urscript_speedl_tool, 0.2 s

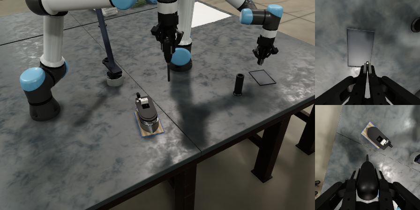R 18 497 1012, -1 100 0, -82 -1 58, 35. L 535 754 1316, -6 100 0, -96 -6 -27, 2. Camera 865, -3 62 78, 100 5 0

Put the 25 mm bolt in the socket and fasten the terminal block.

speedl(in_tool([0.000, 0.000, 0.000, 0.00, 0.00, 0.00]), a=5) # right
rq_move(255) # right
speedl(in_tool([0.048, 0.161, -0.137, -0.40, -0.13, 0.54]), a=5) # left
rq_move(255) # left
